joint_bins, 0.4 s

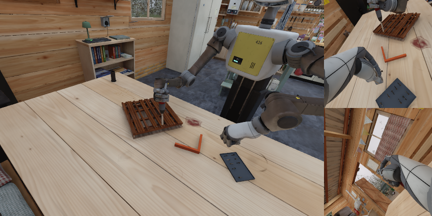R joints 34 9 -10 74 132 -41 -13, 715 35 276, -14 93 34, 95 3 32, 0, tips 25 81 121, 25 86 103, 6 46 78, -12 38 72. L joints 45 73 -54 114 84 -53 10, 583 299 145, -22 -6 -97, -75 64 13, 0, tips 18 -44 123, 20 -55 123, 7 -48 69, -11 -46 61. Torso joints 730. Base. Camera 1104 475 605, -50 -65 -57, -83 55 9

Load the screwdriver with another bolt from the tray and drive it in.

125 116 133 129 136 134 136 1 128 128 128 128 128 128 128 128 128 128 128 128 112 130 138 140 92 153 198 0 128 128 128 128 128 128 128 128 128 128 128 128 128 128 128 128
